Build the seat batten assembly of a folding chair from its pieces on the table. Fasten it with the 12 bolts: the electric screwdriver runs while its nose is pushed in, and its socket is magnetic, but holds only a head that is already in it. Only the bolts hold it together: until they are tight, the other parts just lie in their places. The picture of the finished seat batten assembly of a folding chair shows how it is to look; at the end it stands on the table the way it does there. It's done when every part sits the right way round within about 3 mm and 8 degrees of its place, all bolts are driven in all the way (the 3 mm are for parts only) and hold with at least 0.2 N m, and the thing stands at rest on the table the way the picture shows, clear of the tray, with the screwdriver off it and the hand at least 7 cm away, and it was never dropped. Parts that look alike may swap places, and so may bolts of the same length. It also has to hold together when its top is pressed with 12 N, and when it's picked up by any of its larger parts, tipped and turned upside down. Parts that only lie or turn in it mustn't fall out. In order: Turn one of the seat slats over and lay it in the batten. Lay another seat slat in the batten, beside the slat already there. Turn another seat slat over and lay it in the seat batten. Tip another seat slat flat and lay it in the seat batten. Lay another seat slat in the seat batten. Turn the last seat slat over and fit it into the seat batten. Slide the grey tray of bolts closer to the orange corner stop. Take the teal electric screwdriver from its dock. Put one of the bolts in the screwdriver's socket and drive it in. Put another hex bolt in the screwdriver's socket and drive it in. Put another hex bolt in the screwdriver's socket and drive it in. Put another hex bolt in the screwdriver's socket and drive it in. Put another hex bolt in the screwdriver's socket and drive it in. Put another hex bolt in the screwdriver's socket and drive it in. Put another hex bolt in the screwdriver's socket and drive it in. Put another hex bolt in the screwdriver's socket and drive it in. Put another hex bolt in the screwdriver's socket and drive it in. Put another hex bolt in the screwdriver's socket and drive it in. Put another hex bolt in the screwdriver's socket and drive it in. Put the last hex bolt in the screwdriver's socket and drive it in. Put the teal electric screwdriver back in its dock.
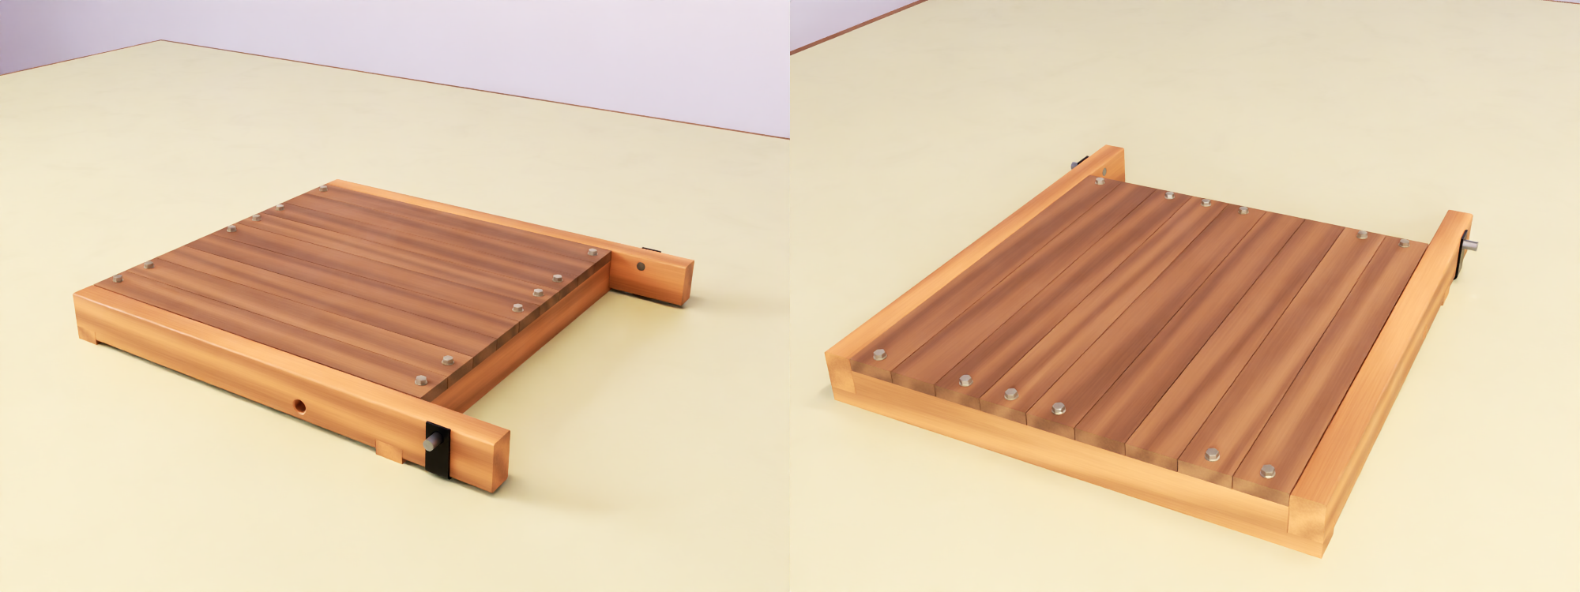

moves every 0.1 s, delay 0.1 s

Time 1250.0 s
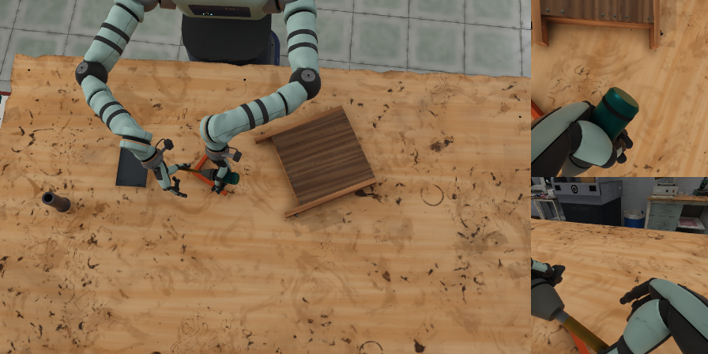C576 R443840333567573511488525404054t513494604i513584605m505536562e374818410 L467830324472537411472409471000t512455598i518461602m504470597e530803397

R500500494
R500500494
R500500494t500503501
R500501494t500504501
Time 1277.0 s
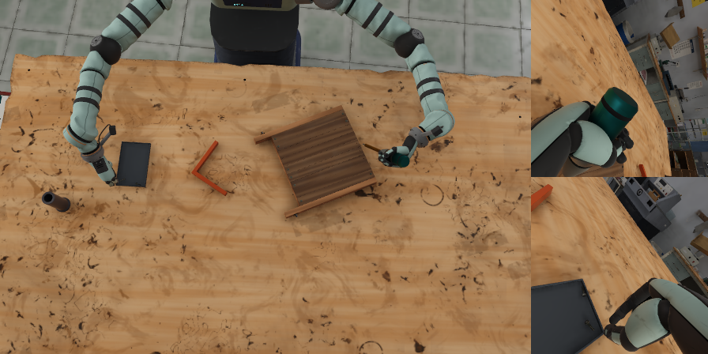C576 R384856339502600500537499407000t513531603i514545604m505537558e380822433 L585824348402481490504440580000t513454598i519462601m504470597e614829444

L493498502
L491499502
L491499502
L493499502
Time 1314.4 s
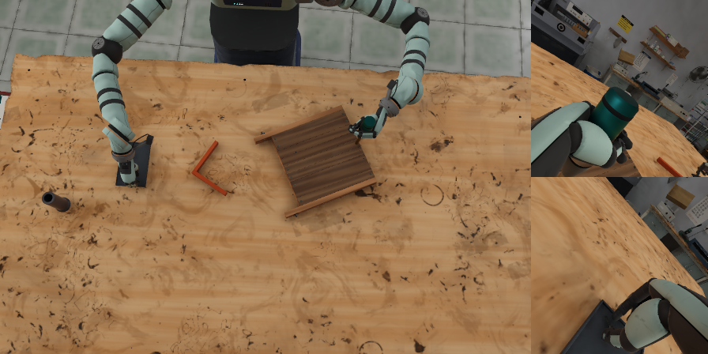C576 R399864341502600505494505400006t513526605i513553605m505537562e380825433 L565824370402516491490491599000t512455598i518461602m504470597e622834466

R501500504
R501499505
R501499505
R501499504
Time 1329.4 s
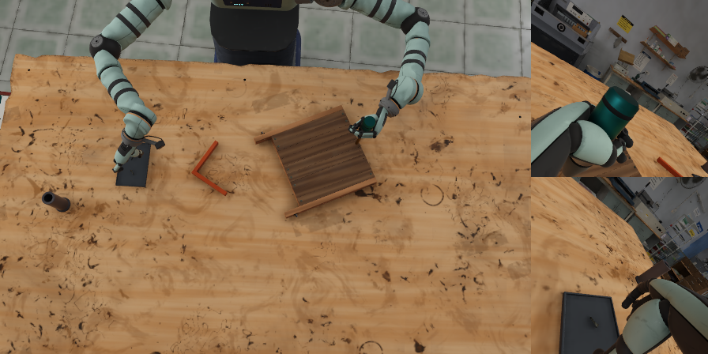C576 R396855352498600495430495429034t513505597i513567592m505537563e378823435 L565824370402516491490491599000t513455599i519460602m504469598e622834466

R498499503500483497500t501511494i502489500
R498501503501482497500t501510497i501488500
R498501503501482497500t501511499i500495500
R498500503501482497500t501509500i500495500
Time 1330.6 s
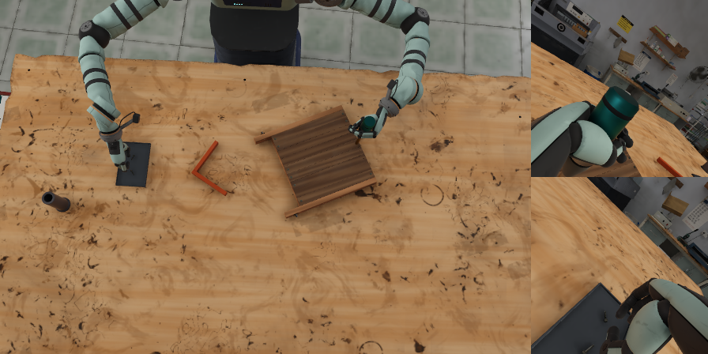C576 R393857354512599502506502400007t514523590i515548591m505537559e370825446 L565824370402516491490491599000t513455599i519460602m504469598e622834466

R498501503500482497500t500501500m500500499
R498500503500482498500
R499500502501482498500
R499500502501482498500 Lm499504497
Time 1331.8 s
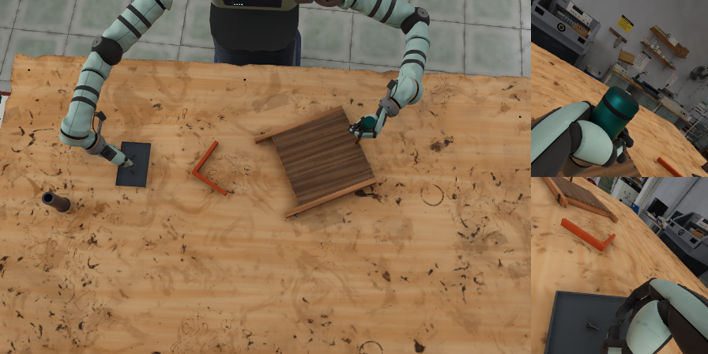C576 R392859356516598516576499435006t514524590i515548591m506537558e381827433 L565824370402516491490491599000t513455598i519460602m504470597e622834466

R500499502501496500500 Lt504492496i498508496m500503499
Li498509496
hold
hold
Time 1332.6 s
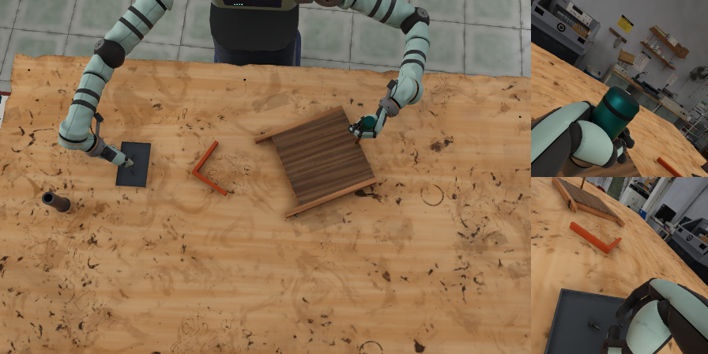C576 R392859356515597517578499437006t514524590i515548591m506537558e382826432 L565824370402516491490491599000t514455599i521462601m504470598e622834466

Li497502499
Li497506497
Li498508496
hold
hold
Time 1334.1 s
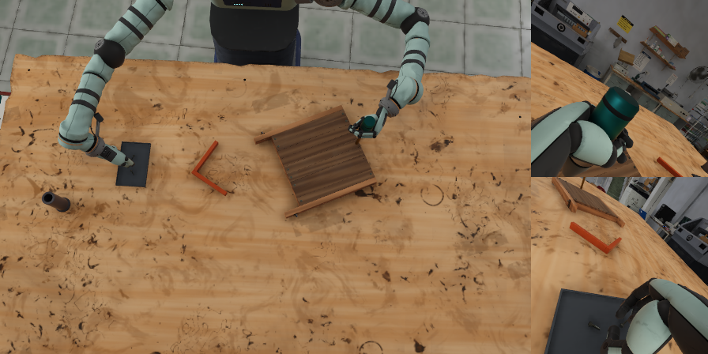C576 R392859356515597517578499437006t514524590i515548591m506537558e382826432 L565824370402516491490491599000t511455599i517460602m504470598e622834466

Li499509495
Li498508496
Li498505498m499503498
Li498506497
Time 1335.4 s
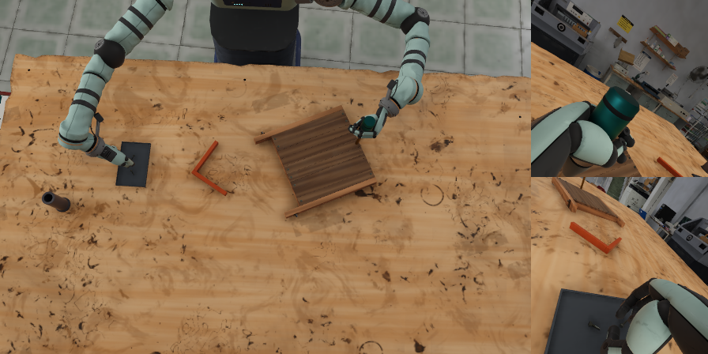C576 R392859356515597517578499437006t514524590i515548591m506537558e382826432 L565824370402516491490491599000t514455598i521461602m504470597e622834466

Li496505498
Li497507497
Li497509496
hold
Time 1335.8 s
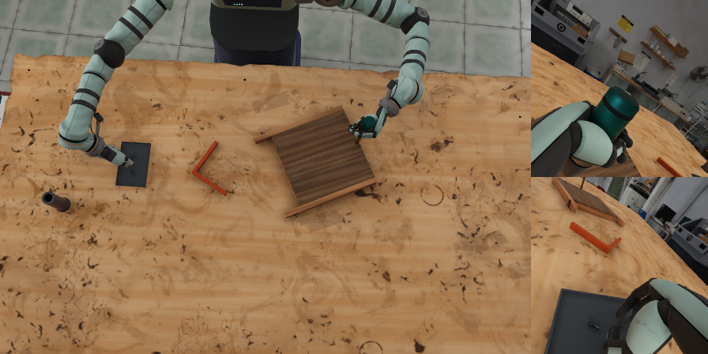C576 R392859356515597517578499437006t514524590i515548591m506537558e382826432 L565824370402516491490491599000t512455598i518460602m504470597e622834466

Li499510495m500502499
Lt507490495i500511494
hold
Lt507489495
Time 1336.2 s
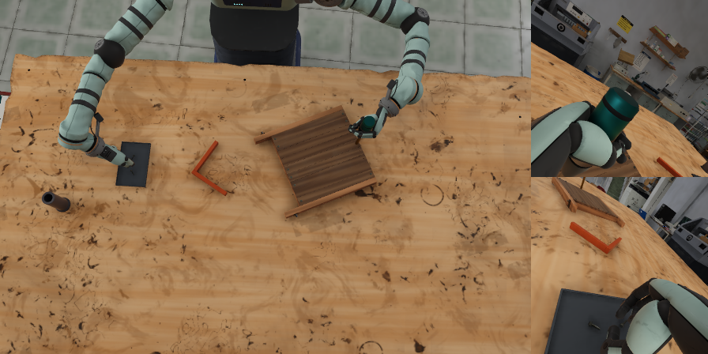C576 R392859356515597517578499437006t514524590i515548591m506537558e382826432 L565824370402516491490491599000t511456599i518461602m504470597e622834466

Li499508496
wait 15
R501501503500499500500
R503507506500497500500
R505512508500496500500 Lt506490495
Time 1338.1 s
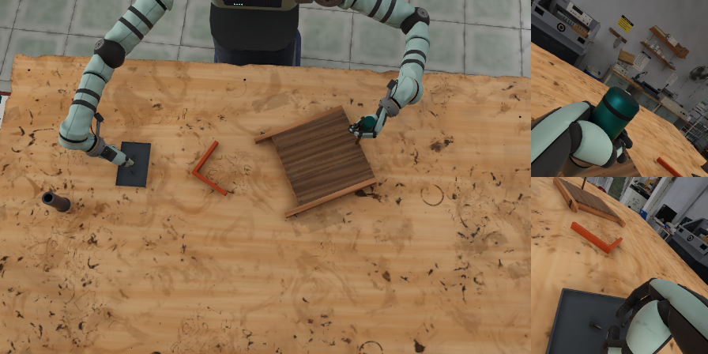C576 R392861357515597518579499439006t514524590i515548591m506537558e382827432 L565824370402516491490491599000t512455599i518460602m504470597e622834466

R506514507499496500500
R504513506500497500500
R502509504500498500500
R501505502
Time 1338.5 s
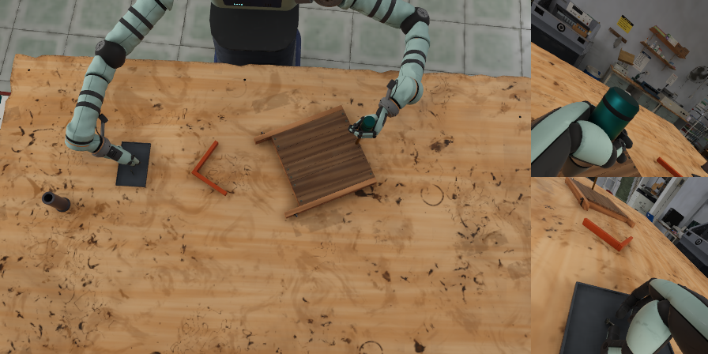C576 R394867359514597518582499443006t514524590i515548591m506537558e381831434 L565824370402516491490491599000t512455598i518460602m504470597e622834466

R500503502
R500501502
hold
Ri500498500
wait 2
Rt500501500i500499500
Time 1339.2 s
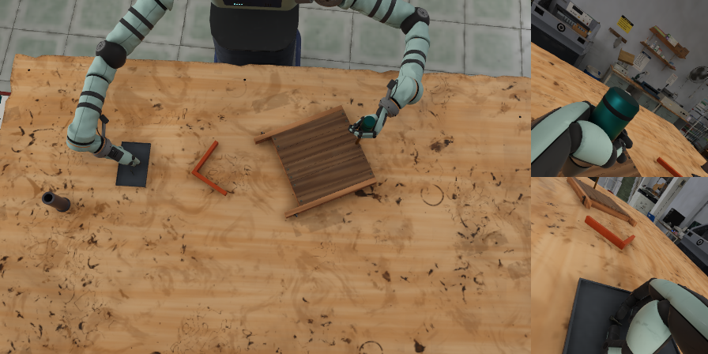C576 R394868359514597518582499443004t514525590i516546591m506537558e381832434 L565824370402516491490491599000t512455598i518460602m504470597e622834466

Ri500499500
Ri500499500
Ri500499500
Rt500501500i500499500
Ri500499500
Ri500499500
Rt500501500i500498500
hold
Rt500501500
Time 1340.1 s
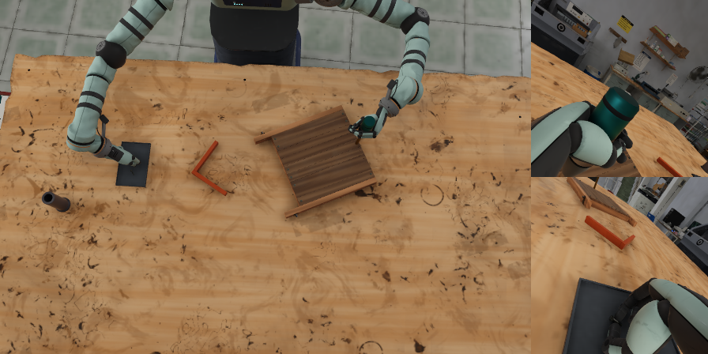C576 R394868359514597518582499443001t515527590i516544591m506537558e381832434 L565824370402516491490491599000t512455598i518460602m504470597e622834466

Rt500501500i500498500
Rt500501500
Rt500502500
Ri500498499
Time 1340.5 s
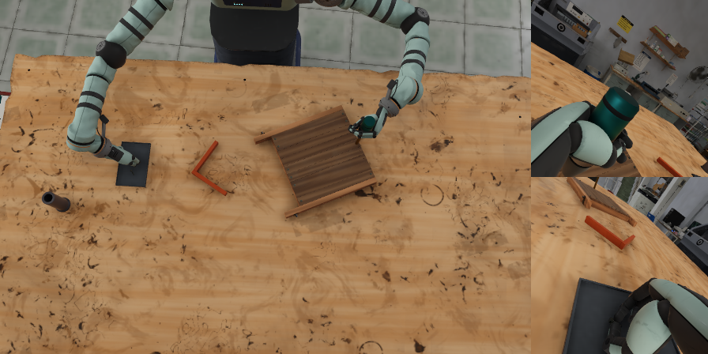C576 R394868359514597518582499443000t515528590i516543591m506537558e381832434 L565824370402516491490491599000t512455598i518460602m504470597e622834466

Rt500502500
hold
Ri500498500
Rt500501500
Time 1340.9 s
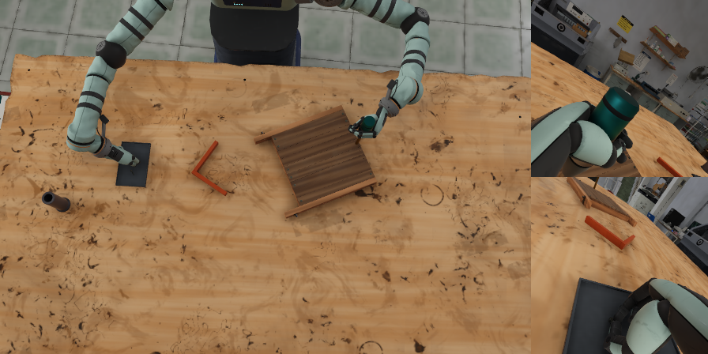C576 R394868359514597518582499443000t515529590i516541591m506537558e381832434 L565824370402516491490491599000t512455598i518460602m504470597e622834466

R500498501t500502500
Ri500498499
R500498502t500502500
R500497502
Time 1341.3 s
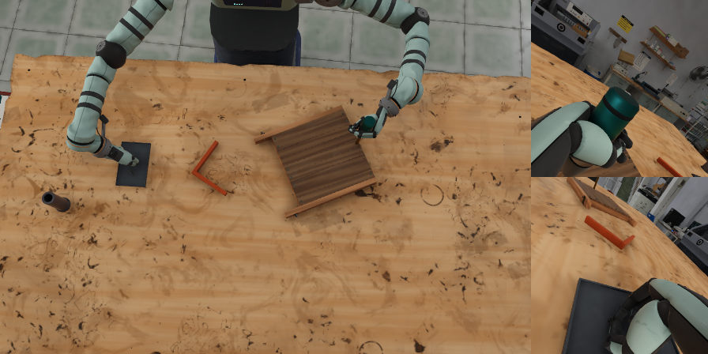C576 R394868359513597518582499443000t515530590i516541591m506537558e381832434 L565824370402516491490491599000t512455598i518460602m504470597e622834466

R500496501
R500496501
R500496501 Lm500502500
R500495501
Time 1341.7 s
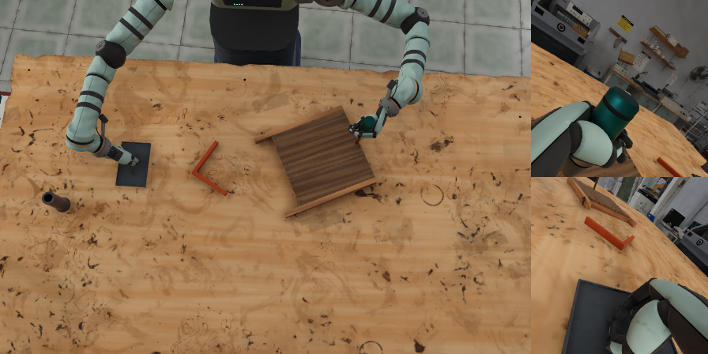C576 R394867359514597518582499443000t515530590i516541591m506537558e381831434 L565824370402516491490491599000t512455598i518460602m504469598e622834466

Li499508496
Lm499502498
Li498505498
Li497503499m499503498
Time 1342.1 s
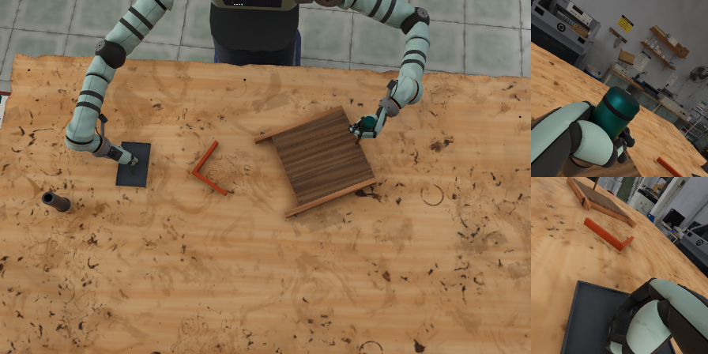C576 R394867359514597518582499443000t515530590i516541591m506537558e381831434 L565824370402516491490491599000t514455598i521461602m504469598e622834466

Lt503491496m500503498
Li497507497
Li497508496
R501498502 Lm500502499
Li497507497
Li497506497
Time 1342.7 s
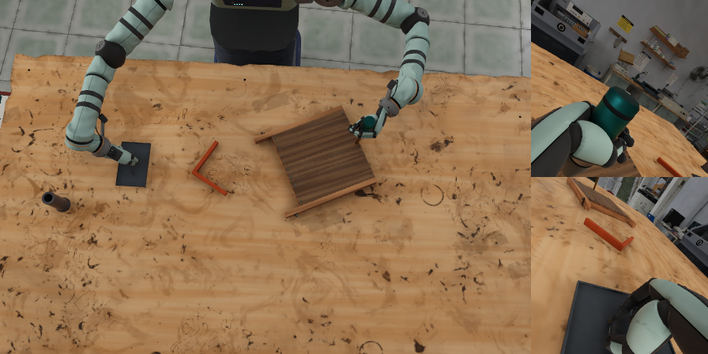C576 R394867359513597518582499443000t515530590i516541591m506537558e381831434 L565824370402516491490491599000t514455598i521460602m504469597e622834466

hold
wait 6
Li496507497
hold
Li497508496
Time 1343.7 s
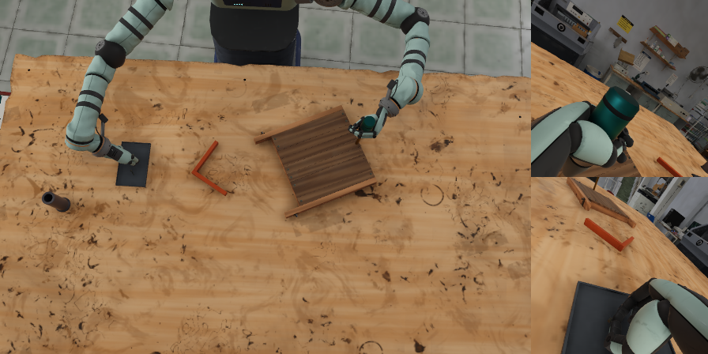C576 R394867359514597518582499443000t515530590i516541591m506537558e381831434 L565824370402516491490491599000t512455598i518459602m504469598e622834466

Li498510495
hold
R500498501 Li497508496
Li496506497
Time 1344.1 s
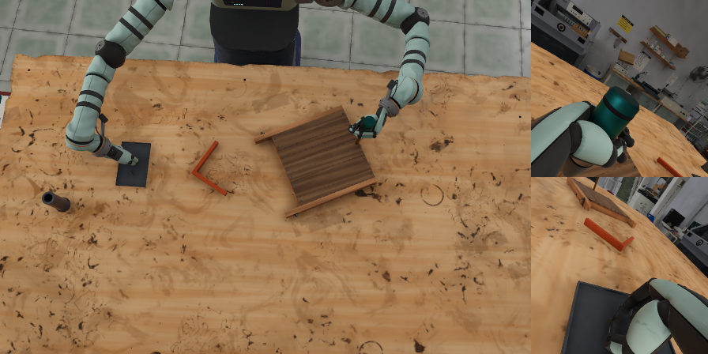C576 R394867359514597518582499443000t515530590i516541591m506537558e381831434 L565824370402516491490491599000t513455598i520460602m504469598e622834466

Li497508496
Li499511495
hold
Li499510495
Li498509495
hold
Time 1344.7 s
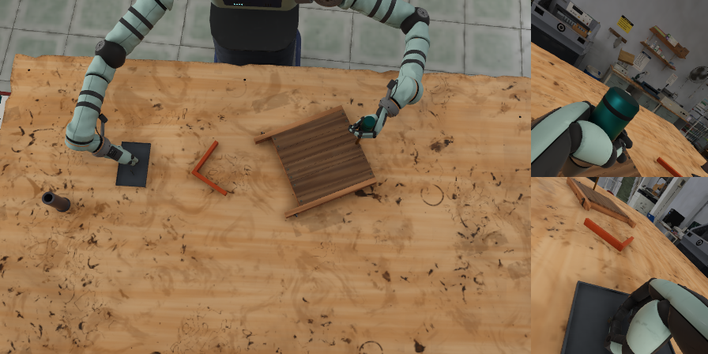C576 R394867359514597518582499443000t515530590i516541591m506537558e381831434 L565824370402516491490491599000t512455599i518460602m504469598e622834466

hold
Li497505498
hold
Li496506497
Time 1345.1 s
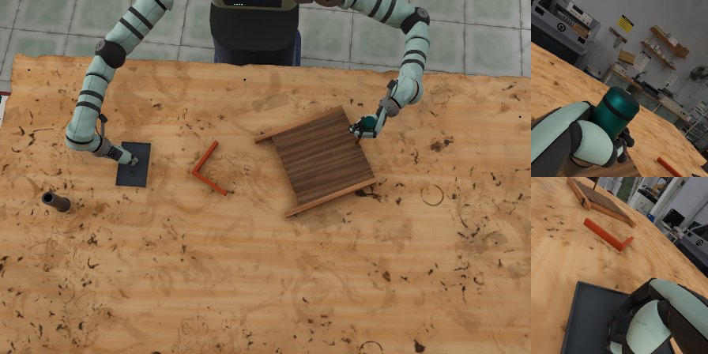C576 R394867359514597518582499443000t515530590i516541591m506537558e381831434 L565824370402516491490491599000t513455598i520459602m504469598e622834466

Li497508495
Li497509495
hold
hold
Li498509496
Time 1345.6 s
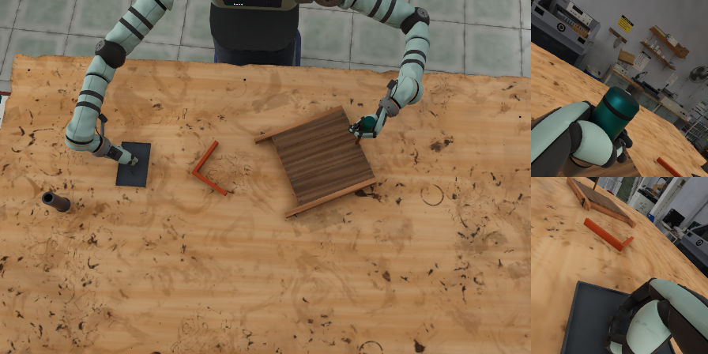C576 R394867359514597518582499443000t515530590i516541591m506537558e381831434 L565824370402516491490491599000t512455599i518460602m504469597e622834466

hold
hold
hold
hold
hold
hold
hold
hold
hold
hold
Lm499503498
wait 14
Lt505492496i498508496m500502499
Lt502496498i499504498m500501499
Lt501500500i501500500m500499500
Lt501501500i501499500
Lt500502500i500498500m500498500
Lt500503501i500497500m500497501
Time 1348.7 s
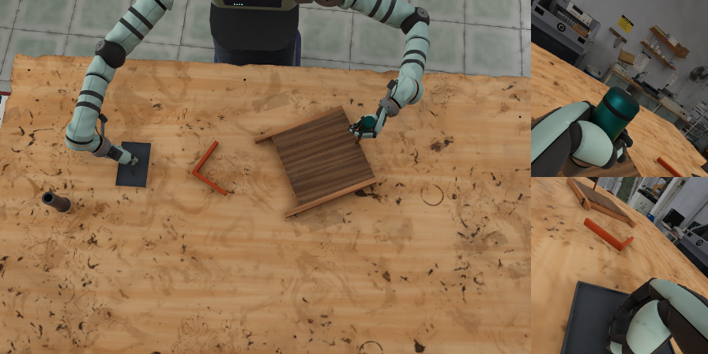C576 R394867359514597518582499443000t515530590i516541591m506537558e381831434 L565824370402516491490491599000t512456598i519459602m504469596e622834466

Lt500505502i500495501m501495502
Lt500514505i501490503m501483507
L500500501t501521507i501487504m500479508
Lt501526507i501486503m502476509
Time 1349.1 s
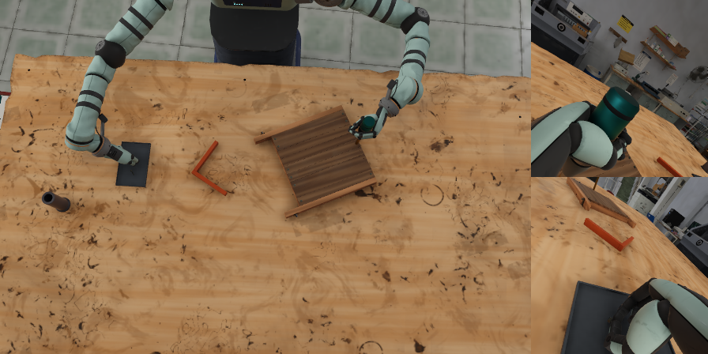C576 R394867359514597518582499443000t515530590i516541591m506537558e381831434 L565824370402516491490491599000t514462601i520450605m505459600e622834466

Li500492501m501487505
Lt499504501i500501500m501498501
Lt499496500i500504500m500502500
L500498502499500498500i500504500
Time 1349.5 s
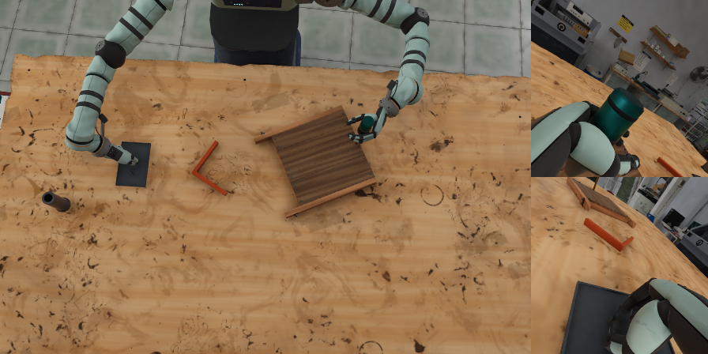C576 R394866359514597518582499443000t515530590i516541591m506537558e381831434 L565824370402516491490491599018t513477605i520445606m506447605e622835466

L501499501499500495500
L502501501498500491500i500501500
L502502501498500488500
L501502501498500489500
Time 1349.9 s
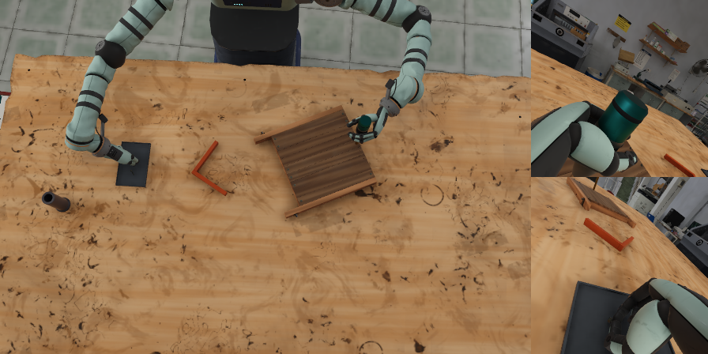C576 R394867359514597518582499443000t515530590i516541591m506537558e381831434 L566826370405530491489495599014t513474604i520447606m506447605e623830466

L501501501498500492500
L501500501499500495500
hold
hold
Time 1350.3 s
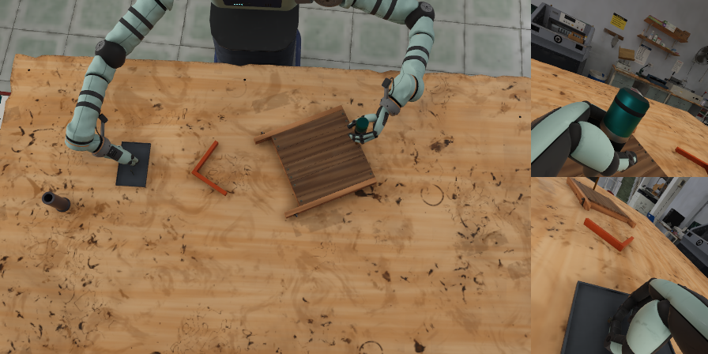C576 R394867359514597518582499443000t515530590i516541591m506537558e381831434 L566827370407535490489497599014t513474604i520447606m506447605e624827466

Lt500499500i500502500
Lt500495500i500506500m500504500
hold
Lt500501500i500501500m500505500
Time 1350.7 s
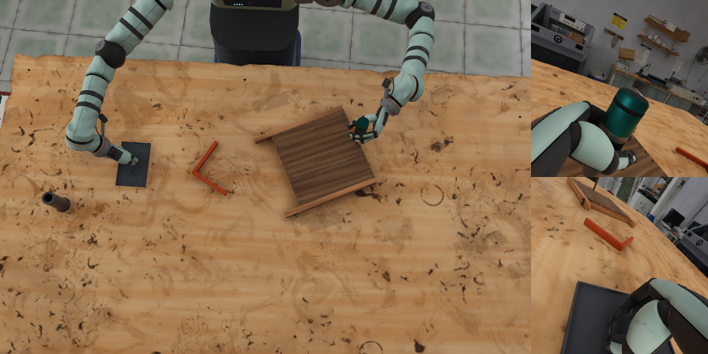C576 R394867359514597518582499443000t515530590i516541591m506537558e381831434 L566827370407535490489497599010t512473605i520450606m506450605e624827466

Lm500505500
Lt500500499m500505500
Lt500499500m500505500
L498499499503500498500t501492498i499505498m500502498
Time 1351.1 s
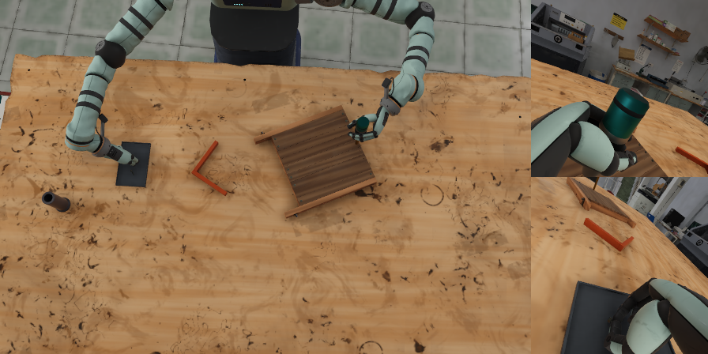C576 R394867359514597518582499443000t515530590i516541591m506537558e381831434 L566827370407535490489497599008t512474604i520450606m506456605e624827466

L495500494506500496500t502480493i498511496m499506496
L492501489510500494500t504471487i497515494m499510493
L490501485514500492500t503474487i497514494m499510494
L491503483516500491500m500507496
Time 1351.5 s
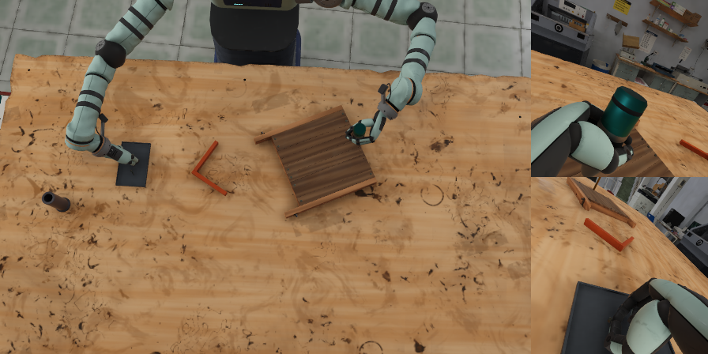C576 R394866359513597518582499443000t515530590i516541591m506537558e381831434 L563828365410544497488483598000t513466602i518456603m503461601e622818458

L491504483516499491500t503478489
L491505484516499490500m500505497
L491506485515500490500t502478489i500510496
L491506487514500491500
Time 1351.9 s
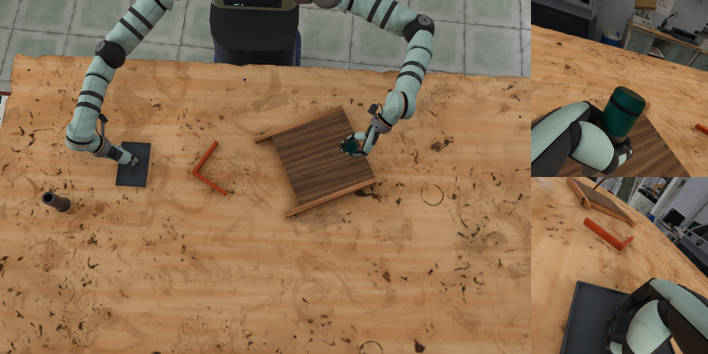C576 R394867358513597518582499443000t515530590i516541591m506537558e381831434 L559832357417555510484460590000t513466602i517456603m505462601e615814444

L492506489512500492500
L495501493508500494500
L497494497
L498482499
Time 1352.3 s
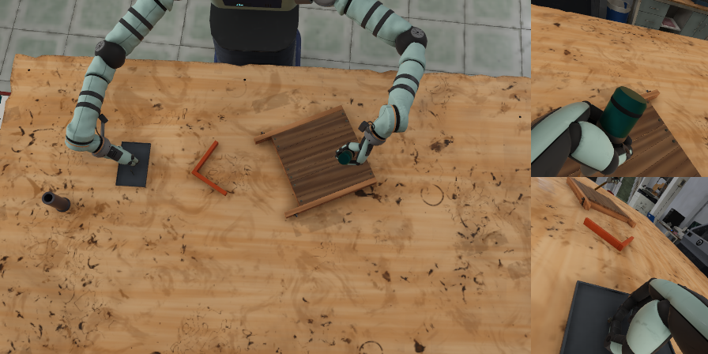C576 R394867358513597518582499443000t515530590i516541591m506537558e381831434 L557833353422560518481450585000t513466602i519457603m506462601e610813435

L499471500500499499500
L500467500t501478490
L500470500m499506497
L500479500i499509497
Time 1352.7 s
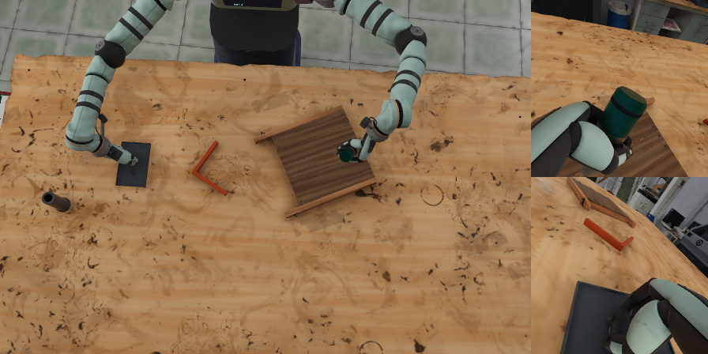C576 R394867359514597518582499443000t515530590i516541591m506537558e381831434 L557821352422561517480450584000t512466602i519457603m505462601e608807433

Lm499506496
Lm501505497
hold
Lt503479490m500506496
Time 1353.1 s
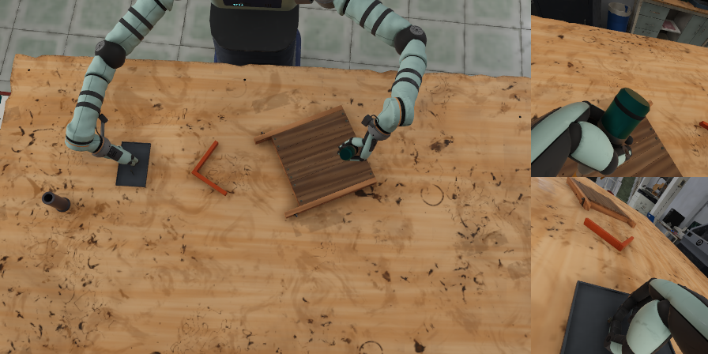C576 R394867359514597518582499443000t515530590i516541591m506537558e381831434 L557820352422560517480450584000t511466602i520456604m503462601e607806433

L500497502
hold
hold
hold
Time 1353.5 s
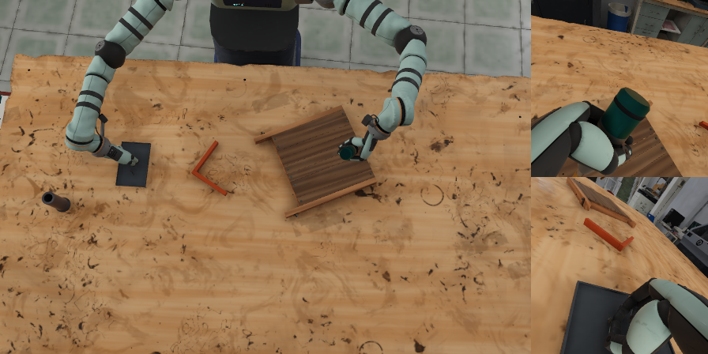C576 R394867359514597518582499443000t515530590i516541591m506537558e381831434 L557819352422560517480450584000t512466602i520456604m505462601e607806433

Ri501497498
R500497502 L498498501500499500500i497510496
R500495502 L495499501501498501500
R500490502i500498498 L490500500503494502500
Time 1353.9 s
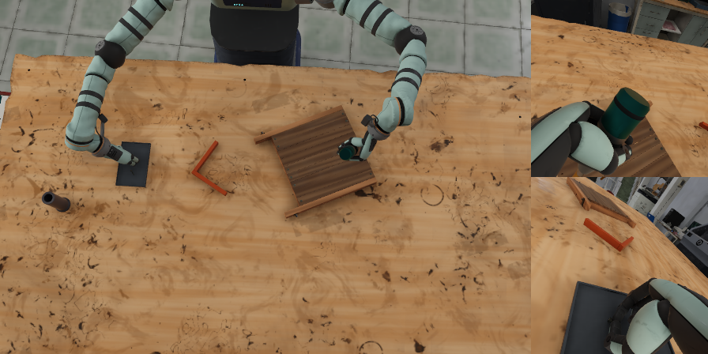C576 R394866359514597518582499443000t515530590i517541591m506537558e381831434 L556820352421560516479449584000t512466602i520456603m505462601e607807432

R501484503 L486501498504491502500
R503480503500502499500 L481501498505488503500
R506478503501505498500i500498499 L476501498506485504500
R509480503502508497500 L475502498506484505500
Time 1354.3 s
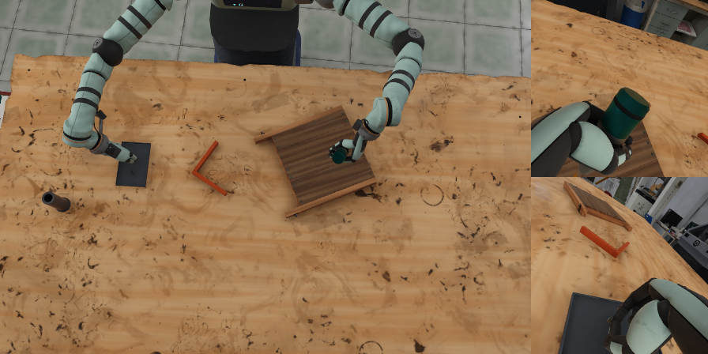C576 R395858359515597518580499440000t515530591i516541590m506537558e379828435 L547821350416555506467441574000t512466602i520456603m505462601e605808430

R514485503503512495500 L475503497506484505500
R517489504503515494500t500503499i500501500 L475503497507484504500
R518493504503517494500 L473502496507484504500
R494500501499495502500 L508496503497505498500
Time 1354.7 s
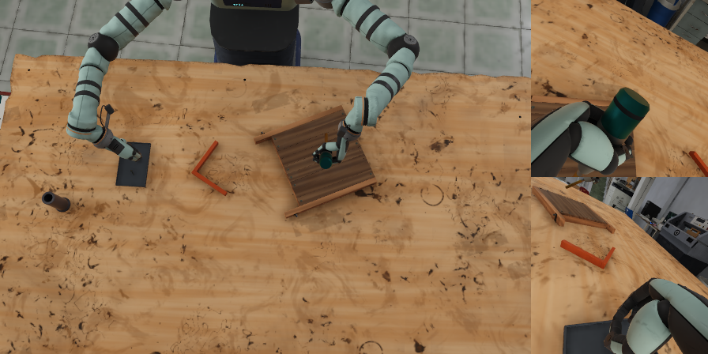C576 R402854360526595518565497424000t515531590i516541590m506537558e375829440 L535823348413549490455432558000t512466602i520456603m505462601e601810426

Lt502480491
Ri500499500 L511497503498504499500m499507496
hold
hold
